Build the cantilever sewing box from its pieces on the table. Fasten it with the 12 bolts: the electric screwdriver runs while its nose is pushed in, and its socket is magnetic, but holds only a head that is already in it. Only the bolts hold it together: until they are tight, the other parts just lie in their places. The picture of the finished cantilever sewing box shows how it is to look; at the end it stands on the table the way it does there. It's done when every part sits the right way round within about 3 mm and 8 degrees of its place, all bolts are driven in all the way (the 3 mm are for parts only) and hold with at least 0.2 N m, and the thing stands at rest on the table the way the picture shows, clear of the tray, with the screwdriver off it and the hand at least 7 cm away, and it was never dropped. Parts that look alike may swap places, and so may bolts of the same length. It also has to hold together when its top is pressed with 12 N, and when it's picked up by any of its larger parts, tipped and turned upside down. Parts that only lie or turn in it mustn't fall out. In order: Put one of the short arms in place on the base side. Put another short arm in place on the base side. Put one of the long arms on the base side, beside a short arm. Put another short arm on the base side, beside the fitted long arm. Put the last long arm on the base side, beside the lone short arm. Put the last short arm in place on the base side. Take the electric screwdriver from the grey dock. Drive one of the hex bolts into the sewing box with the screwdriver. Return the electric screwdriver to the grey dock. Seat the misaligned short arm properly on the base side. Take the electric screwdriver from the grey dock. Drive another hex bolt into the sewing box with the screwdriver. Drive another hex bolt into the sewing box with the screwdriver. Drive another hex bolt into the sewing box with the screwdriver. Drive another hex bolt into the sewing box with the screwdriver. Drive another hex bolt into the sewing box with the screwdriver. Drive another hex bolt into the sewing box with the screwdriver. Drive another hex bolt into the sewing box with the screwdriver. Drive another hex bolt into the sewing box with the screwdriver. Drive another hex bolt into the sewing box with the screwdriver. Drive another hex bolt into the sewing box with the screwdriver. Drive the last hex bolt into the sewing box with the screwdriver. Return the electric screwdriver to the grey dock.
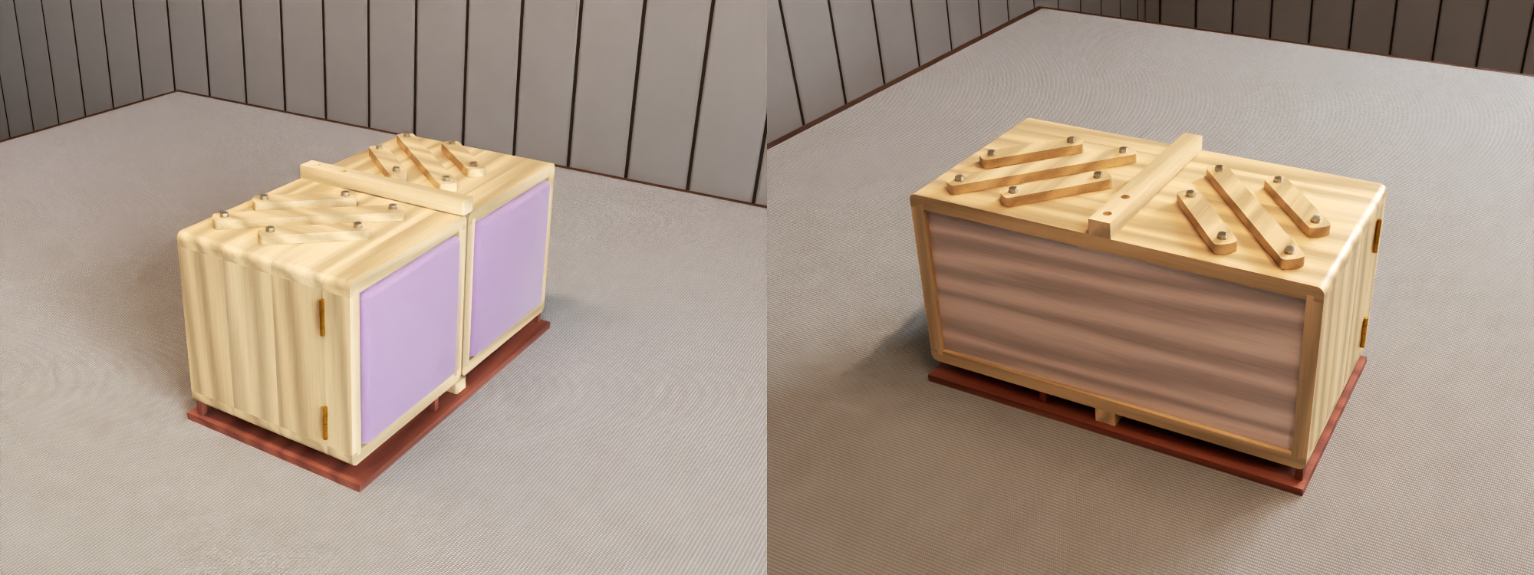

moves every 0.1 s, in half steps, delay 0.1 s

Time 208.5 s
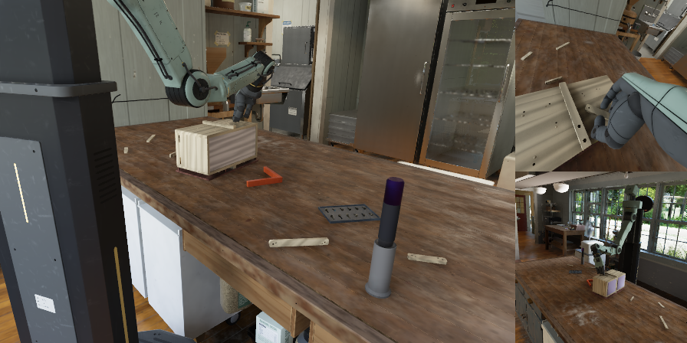C519 R480563580470595489489509599008t523537629i524576630m508552589r487548579e454523490

R502506489
R500510493
R499510497
R500506500
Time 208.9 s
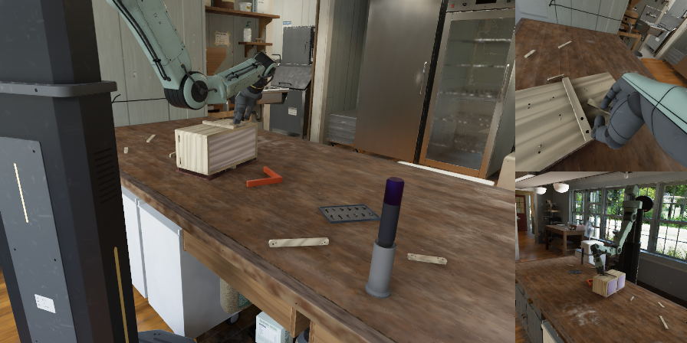C519 R481564578470595488488508599008t523537629i524576630m508552589r487548579e454524488

hold
R498506499499498502500
R497504501
Ri500501501
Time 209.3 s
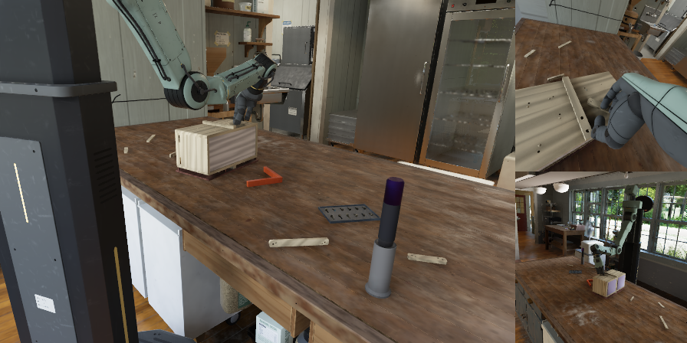C519 R481565578470595488488508599008t523537629i524575630m508552589r487548579e454524488

R498504499
hold
hold
R498506499
hold
hold
R498506499
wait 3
